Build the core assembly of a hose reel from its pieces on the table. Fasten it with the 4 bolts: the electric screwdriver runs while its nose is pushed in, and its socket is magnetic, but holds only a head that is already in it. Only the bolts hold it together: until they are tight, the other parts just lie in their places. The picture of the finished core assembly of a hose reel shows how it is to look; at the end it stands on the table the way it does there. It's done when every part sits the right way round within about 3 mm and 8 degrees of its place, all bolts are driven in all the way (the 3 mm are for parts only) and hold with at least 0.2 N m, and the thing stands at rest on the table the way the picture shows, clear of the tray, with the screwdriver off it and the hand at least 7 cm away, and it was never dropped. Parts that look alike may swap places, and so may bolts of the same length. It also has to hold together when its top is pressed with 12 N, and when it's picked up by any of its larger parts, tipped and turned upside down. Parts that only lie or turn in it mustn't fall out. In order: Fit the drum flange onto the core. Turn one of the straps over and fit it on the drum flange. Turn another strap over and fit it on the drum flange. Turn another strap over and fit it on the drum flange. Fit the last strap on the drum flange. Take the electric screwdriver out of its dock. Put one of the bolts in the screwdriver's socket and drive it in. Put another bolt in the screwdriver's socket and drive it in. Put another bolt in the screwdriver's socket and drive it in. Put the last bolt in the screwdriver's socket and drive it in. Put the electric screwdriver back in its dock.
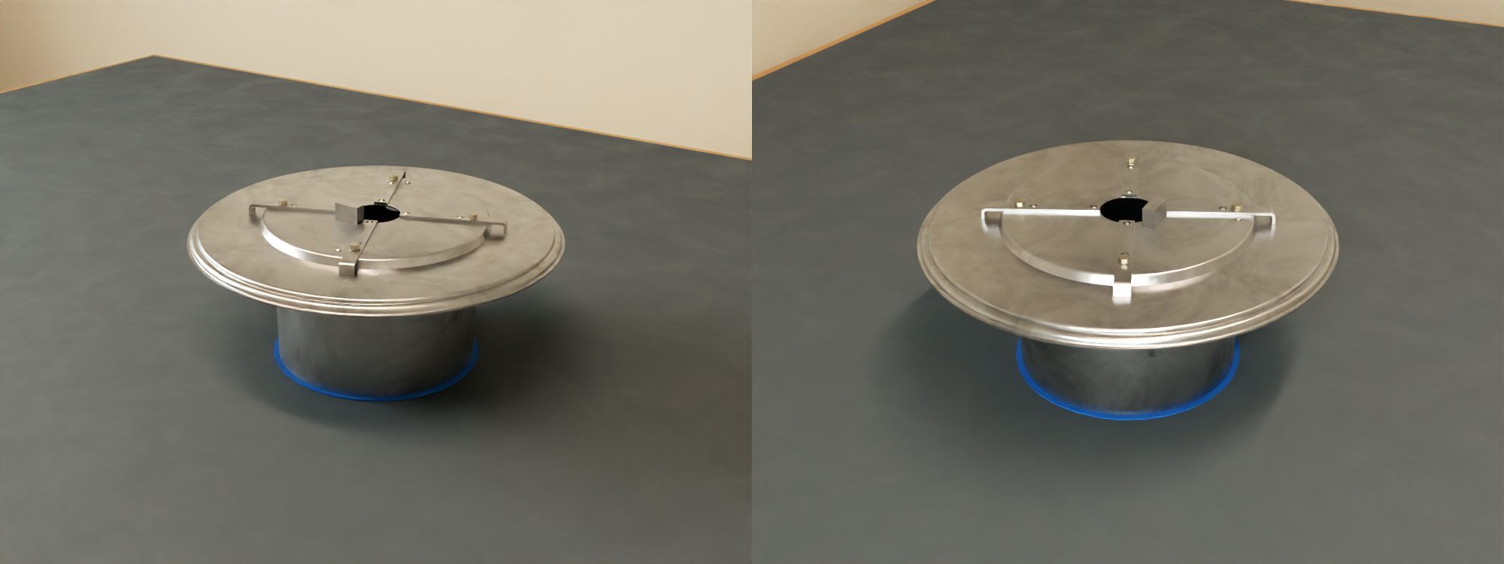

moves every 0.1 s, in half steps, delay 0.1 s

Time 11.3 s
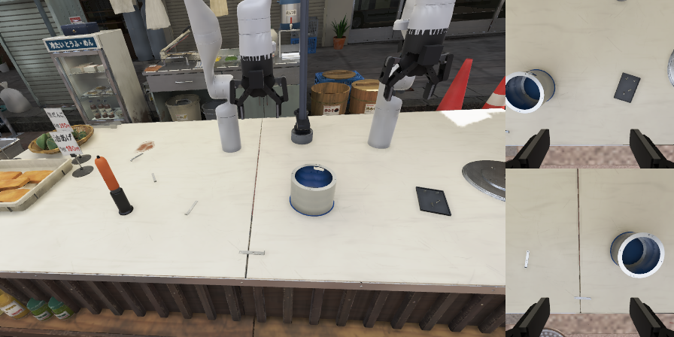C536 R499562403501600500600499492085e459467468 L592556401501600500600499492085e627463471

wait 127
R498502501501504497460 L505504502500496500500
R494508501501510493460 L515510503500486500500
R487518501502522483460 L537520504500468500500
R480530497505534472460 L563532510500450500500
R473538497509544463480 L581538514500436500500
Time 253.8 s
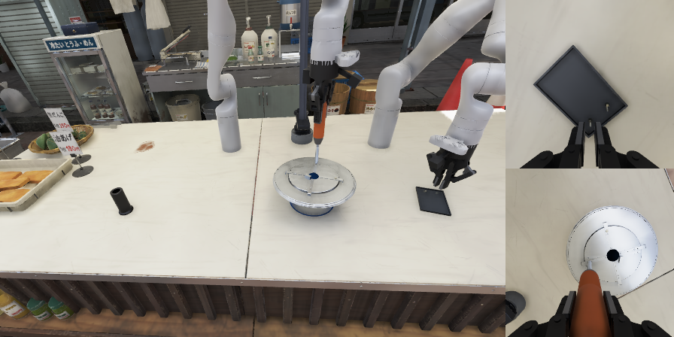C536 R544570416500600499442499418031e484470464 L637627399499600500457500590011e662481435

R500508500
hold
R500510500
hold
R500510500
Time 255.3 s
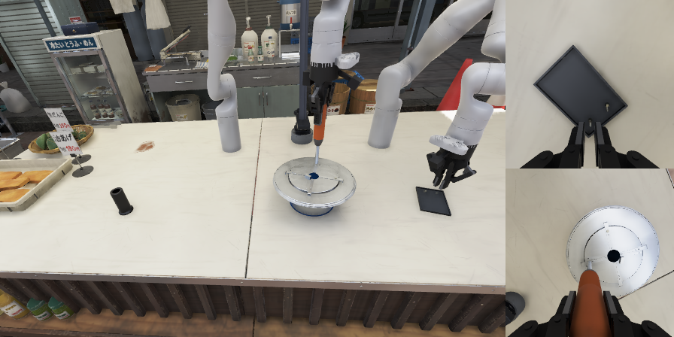C536 R544572416500600499442499418031e484470464 L637627399499600500457500590011e662481435

R500512500
hold
hold
hold
hold
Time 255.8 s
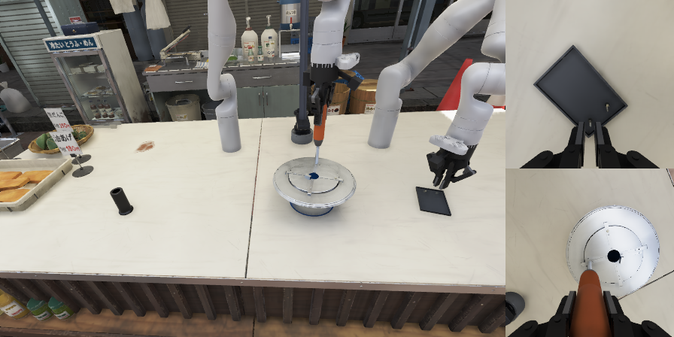C536 R544572416500600499442499418031e484470463 L637627399499600500457500590011e662481435

hold
R500512500
hold
hold
hold
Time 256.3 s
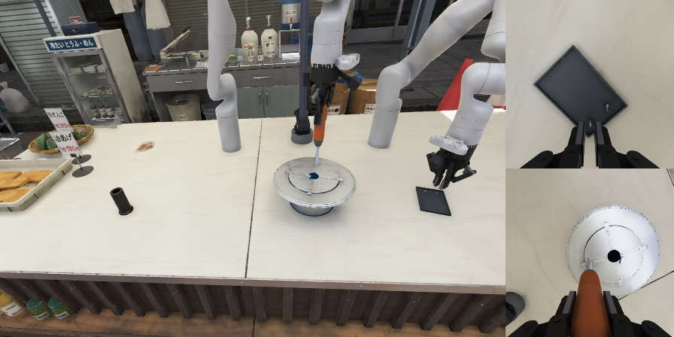C536 R544572416500600499442499418031e484470463 L637627399499600500457500590011e662481435

hold
hold
R500512500
hold
hold
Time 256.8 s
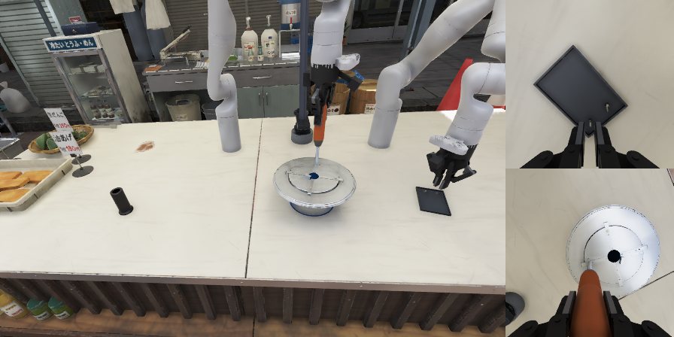C536 R544572416500600499442499418031e484470463 L637627399499600500457500590011e662481435

R498510501
hold
hold
hold
R500512500
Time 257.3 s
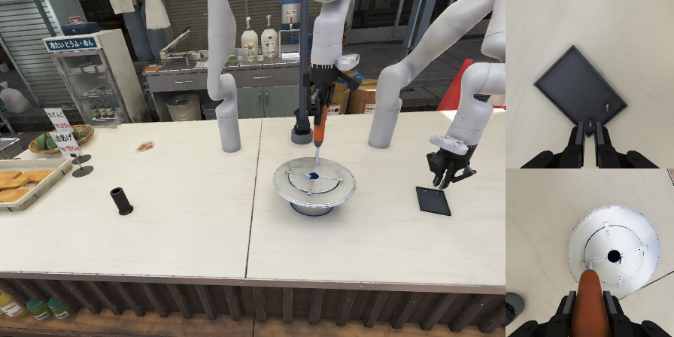C536 R544572416500600499442499418031e484470463 L637627399499600500457500590011e662481435

hold
hold
hold
hold
hold
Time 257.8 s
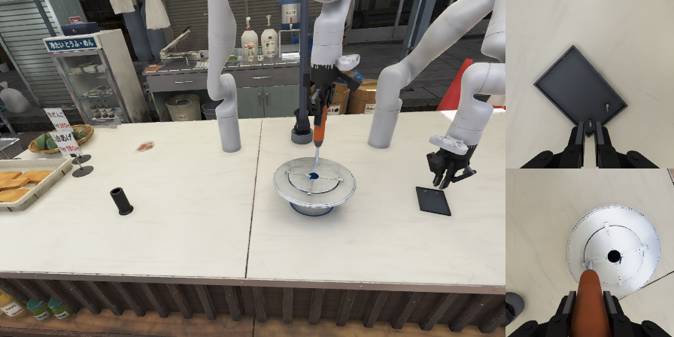C536 R544573416500600499442499418031e484470463 L637627399499600500457500590011e662481435

hold
hold
Re496502493
hold
hold
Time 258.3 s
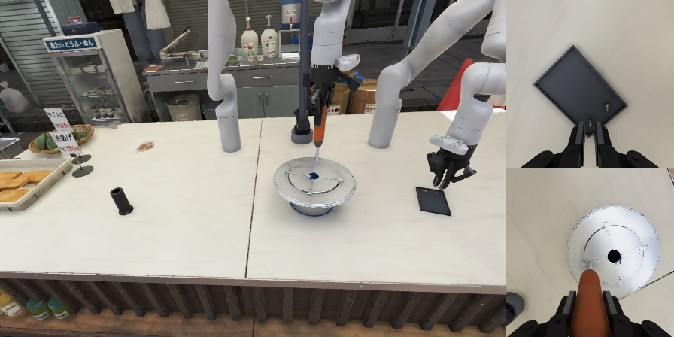C536 R544573416500600499442499418031e484470463 L637627399499600500457500590011e662481435

hold
hold
hold
hold
hold
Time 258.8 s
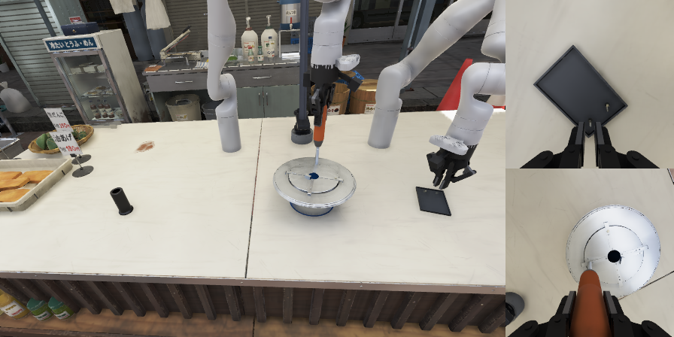C536 R544573416500600499442499418031e484470462 L637627399499600500457500590011e662481435

hold
hold
hold
hold
hold
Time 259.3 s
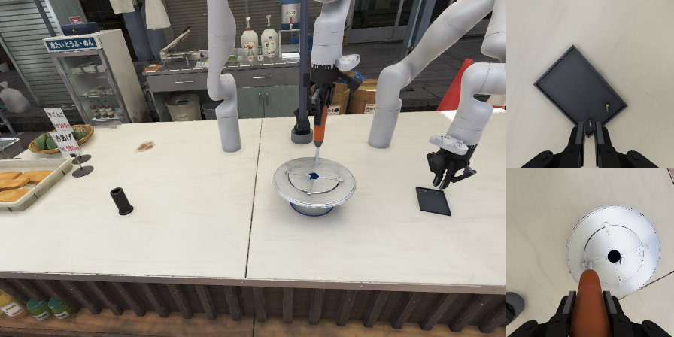C536 R544573416500600499442499418031e484470462 L637627399499600500457500590011e662481435

hold
hold
hold
hold
hold
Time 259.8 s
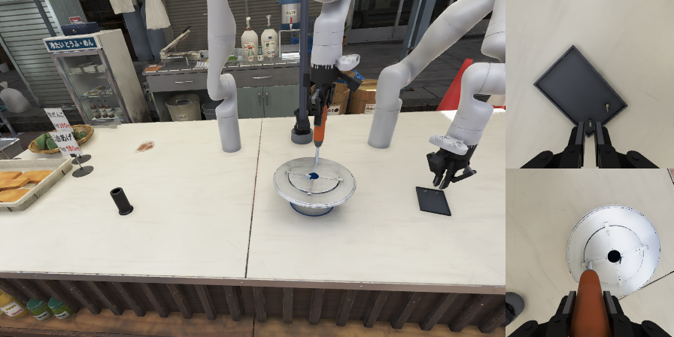C536 R544573416500600499442499418031e484470462 L637627399499600500457500590011e662481435

hold
hold
hold
hold
hold
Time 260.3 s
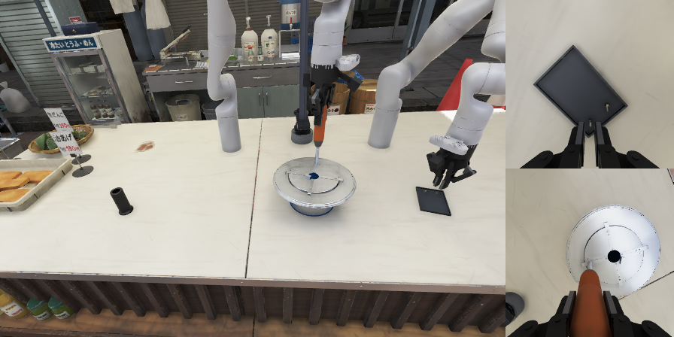C536 R544573416500600499442499418031e484470462 L637627399499600500457500590011e662481435

hold
hold
hold
hold
hold
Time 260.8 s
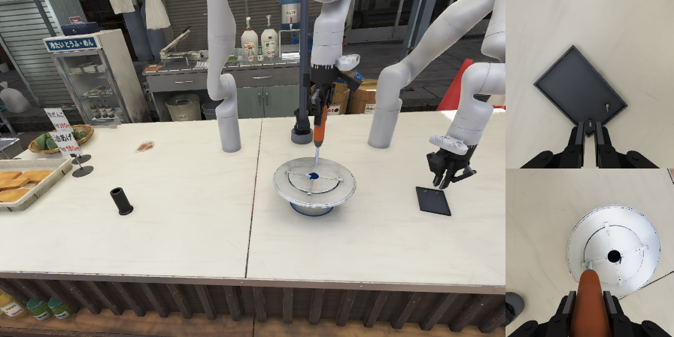C536 R544573416500600499442499418031e484470462 L637627399499600500457500590011e662481435

hold
hold
hold
hold
hold
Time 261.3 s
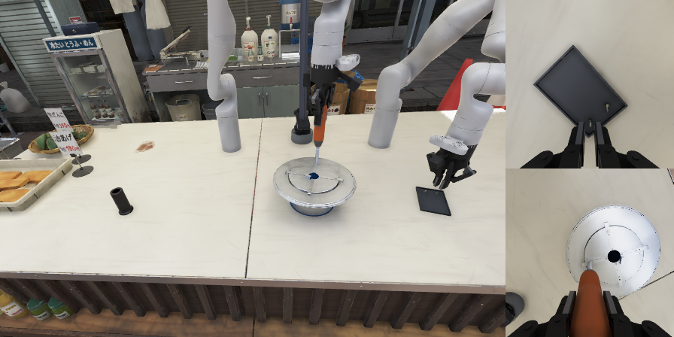C536 R544573416500600499442499418031e484470462 L637627399499600500457500590011e662481435

hold
hold
hold
hold
hold
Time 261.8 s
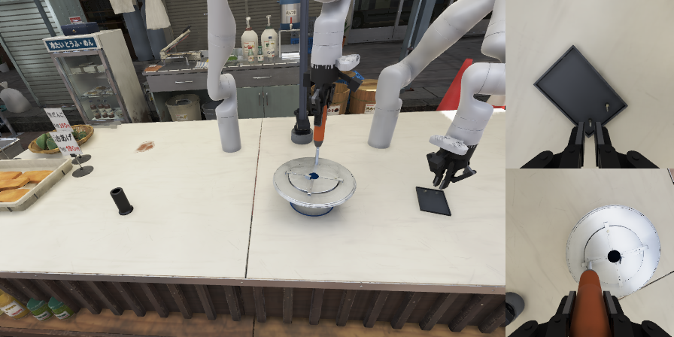C536 R544573416500600499442499418031e484470462 L637627399499600500457500590011e662481435

hold
hold
hold
L500502500
L500510500500496500500
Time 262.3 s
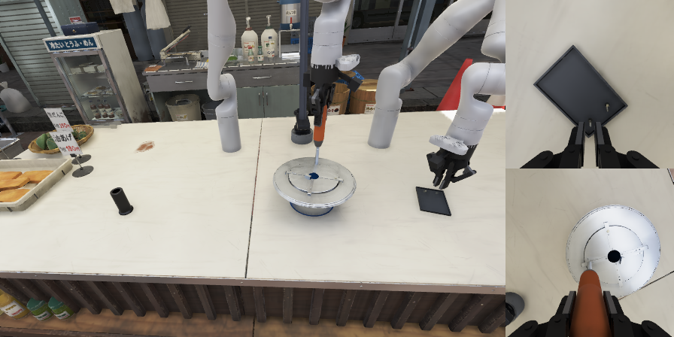C536 R544573416500600499442499418031e484470462 L637627399499600500457500590011e662481435

L500518500502494499500
L498524501502494499500
L500526500499496498500
L499524503
L500518500
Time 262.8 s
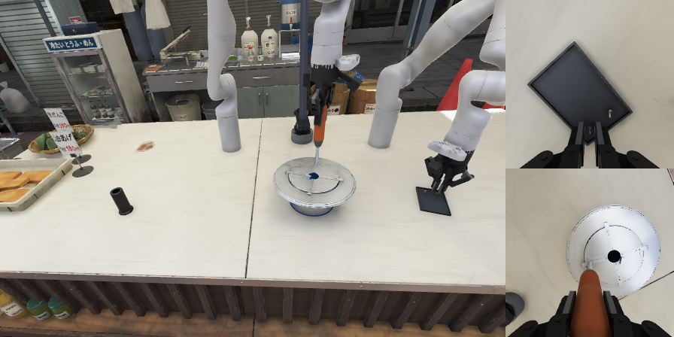C536 R544573416500600499442499418031e484470463 L637631399500600501454499589011e661483430

L502512499
L500510500
L500504500
hold
hold
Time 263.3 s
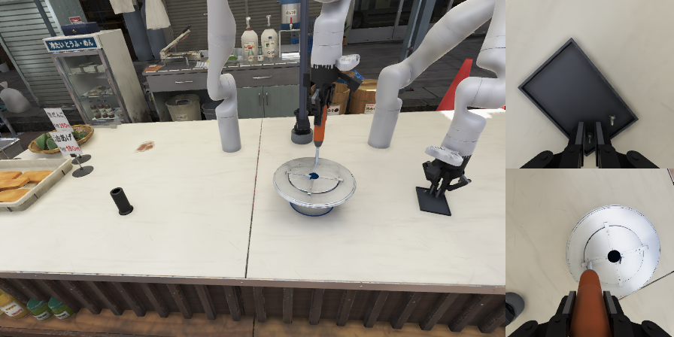C536 R544573416500600499442499418031e484470463 L637635399500600500454500589011e659485427

hold
L500500500500500500489
hold
hold
hold
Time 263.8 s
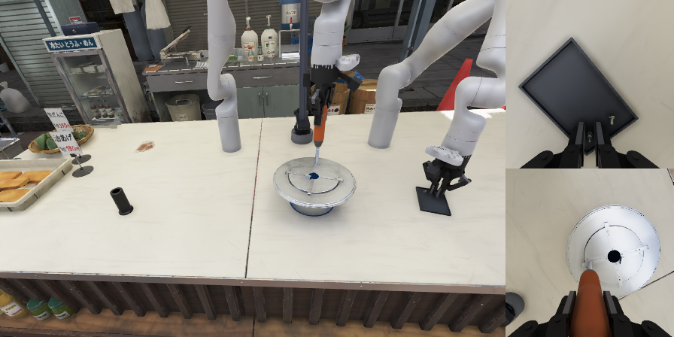C536 R544573416500600499442499418031e484470463 L637635399500600500454500589011e659485428

hold
hold
hold
hold
hold
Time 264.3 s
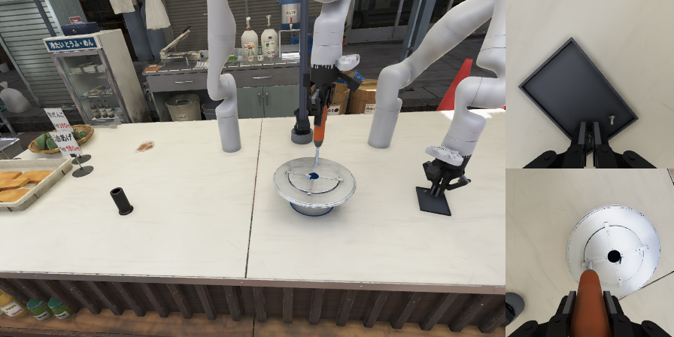C536 R544573416500600499442499418031e484470463 L637635399500600500454500589006e659485428

hold
hold
hold
L499500498
L496498497
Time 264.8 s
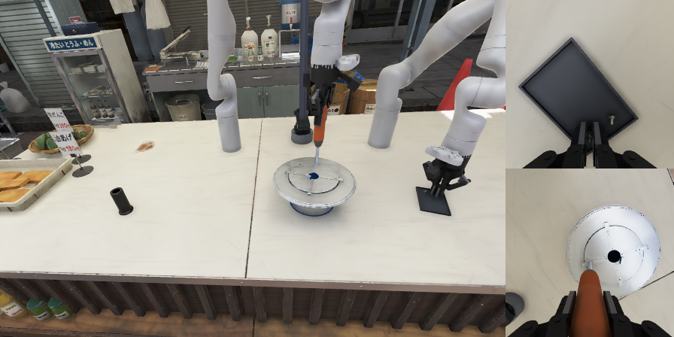C536 R544573416500600499442499418031e484470463 L637635399500600500454500589006e659485428

L493498495
L490498494
L487498493
L484500493
L487502493
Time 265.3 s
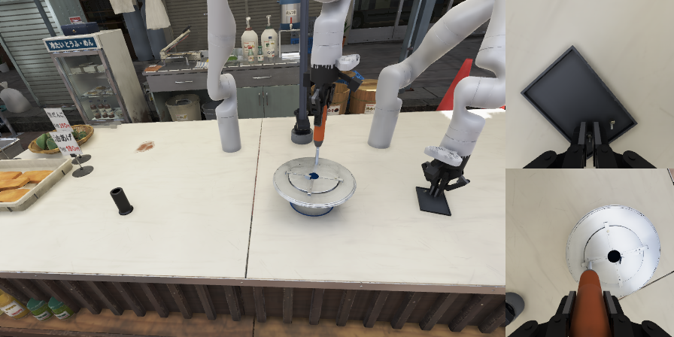C536 R544573416500600499442499418031e484470463 L635634398500600500453500589006e658485427

L494502497
L497502499
hold
hold
L500500500501500502515
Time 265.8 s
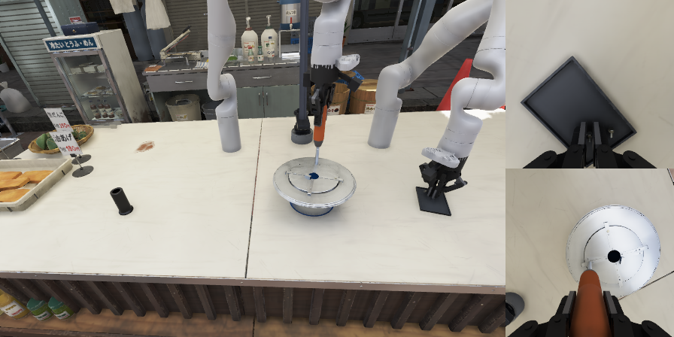C536 R544573416500600499442499418031e484470463 L634635397500600500453500589006e657485426

L500500500501498502504
L500500500500498500500
hold
hold
hold
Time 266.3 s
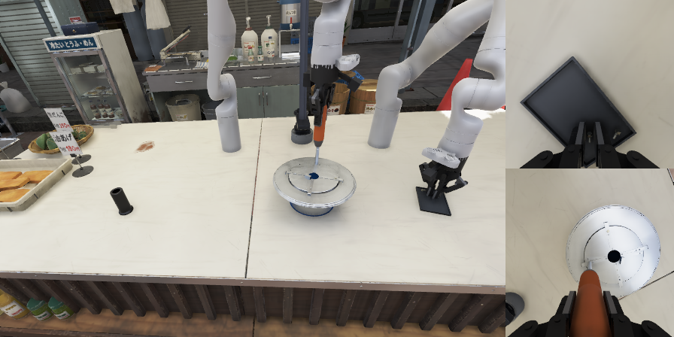C536 R544573416500600499442499418031e484470463 L633635397500600500453500588010e657486426

hold
L503500501
L508500502
L511500503
L510500506
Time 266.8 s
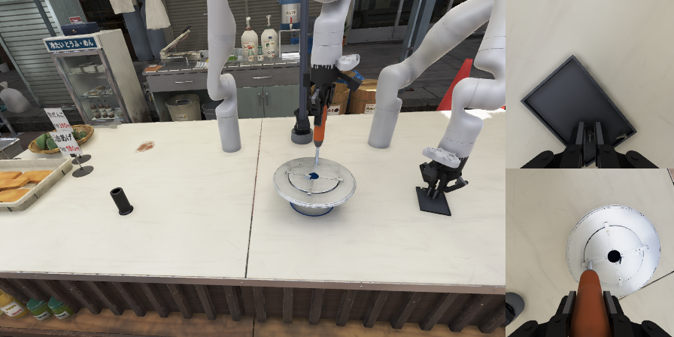C536 R544573416500600499442499418031e484470463 L634635397500600500453500588010e658485426

L510500506
L511500508
L510500506
L509500504
L505500502
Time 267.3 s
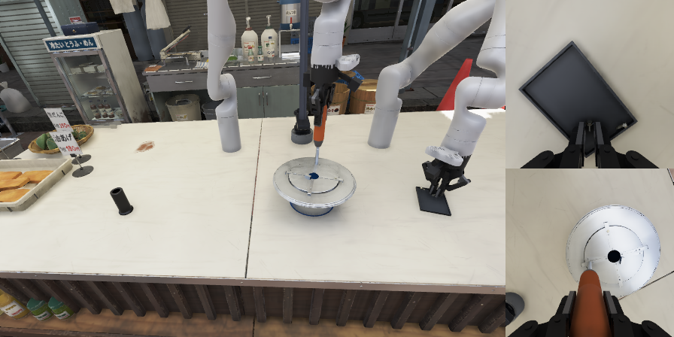C536 R544573416500600499442499418031e484470463 L637635398500600500453500588010e659485427

hold
hold
hold
hold
L500500500500500500490
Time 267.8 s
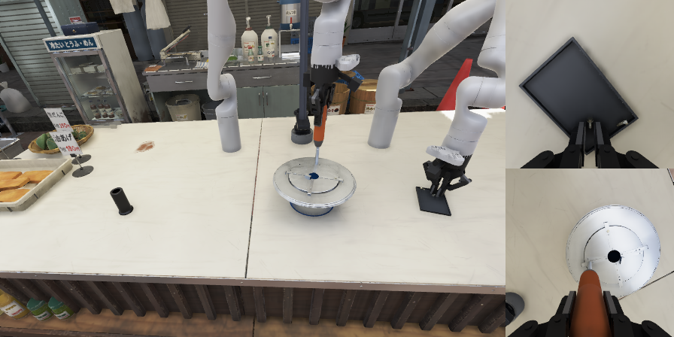C536 R544573416500600499442499418031e484470463 L638635399500600500453500588010e660485428

hold
hold
hold
hold
hold
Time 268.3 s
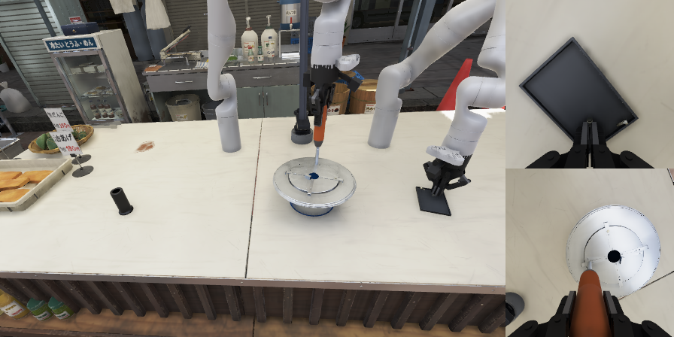C536 R544573416500600499442499418031e484470463 L638635399500600500453500588002e660485428

hold
hold
hold
hold
hold
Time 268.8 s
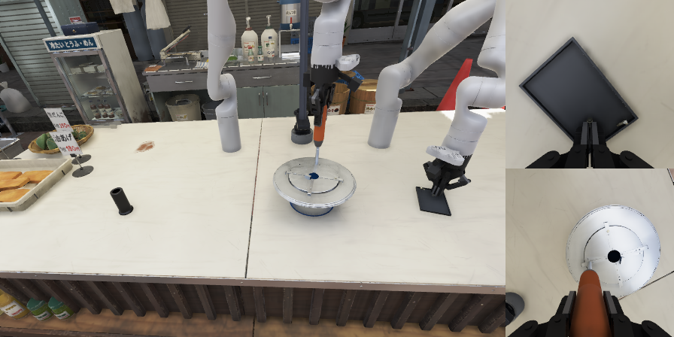C536 R544573416500600499442499418031e484470463 L638635399500600500453500588002e660485428

hold
hold
hold
hold
hold
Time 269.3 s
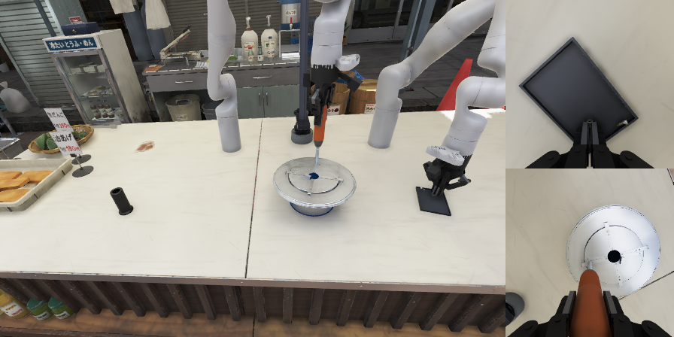C536 R544573416500600499442499418031e484470463 L638635399500600500453500588002e660485428

hold
hold
hold
hold
hold
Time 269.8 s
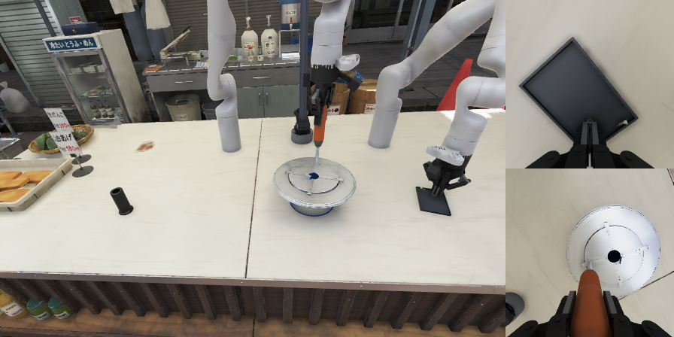C536 R544573416500600499442499418031e484470463 L638635399500600500453500588002e660485428

hold
hold
R498510501 L500498500
R498506501 L500492500
R497500499 L499480498499502503500
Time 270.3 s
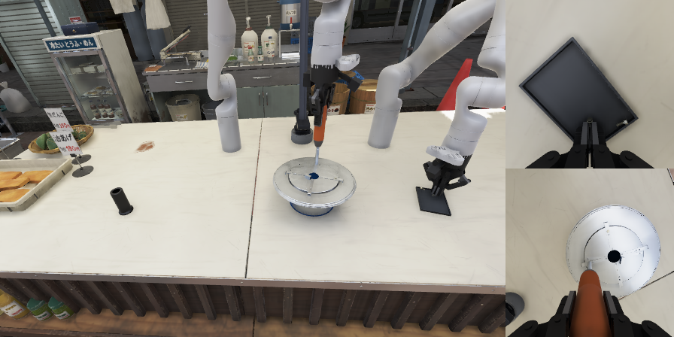C536 R544573416500600499442499418031e484470463 L638634399500600500453500588002e660485428

R499492498 L494466497501506506500
R500482496499502498500 L477458492501510513500
R503470489497502495500 L454456484502516524500
R512460473497504486500 L433458478500522532500
R523470455500508475500 L416460474498526538500
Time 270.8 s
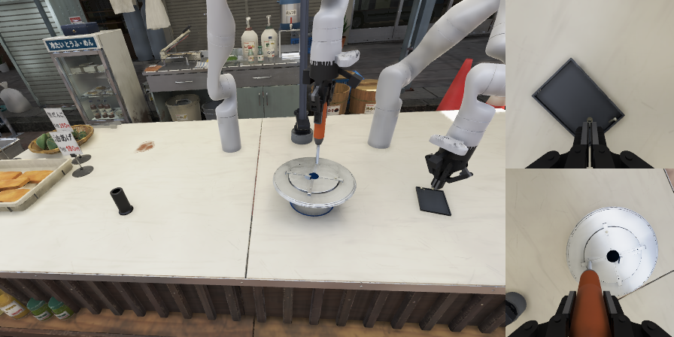C536 R544569415502600498442500419031e482470464 L633626397491600500460496591002e668483435

R527478439501512465500 L407462474498528540500
R529478429500514456500 L407462477496526541500e589570487
R529480426500514454500 L411460477494526542500
R532480427500514454500 L417458475492526543500
R532482434501512461500 L419458474490524543500
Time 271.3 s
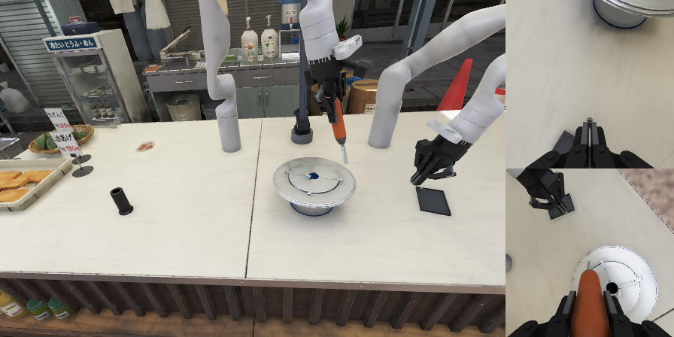C536 R551563399533594496437519425031e474470460 L610615391458591503486490598002e688497435

R527492446501510469500 L416462474487522542500
R522504465502506478500 L423464477488520536500
R516516484500502488500 L437468485491514528500
R511518496 L454474492494508517500
R510516501 L473484497498504508500
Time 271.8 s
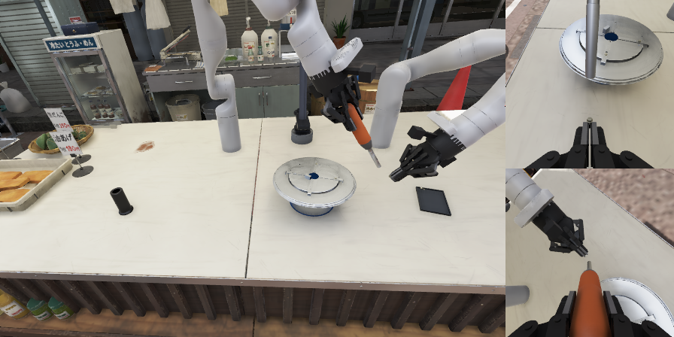C536 R557562387554584494438534430031e469473453 L590605385432573506507498600002e700517427

R504508500 L488492500
hold
hold
hold
hold
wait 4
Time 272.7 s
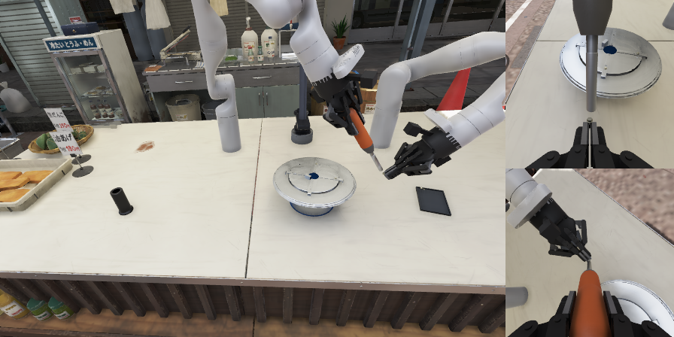C536 R558565387554584494438534429031e470473452 L586603385430571506508500600002e700518426

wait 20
R503502498
R510506497
R510508497
R506506499
R502504499
R504504503
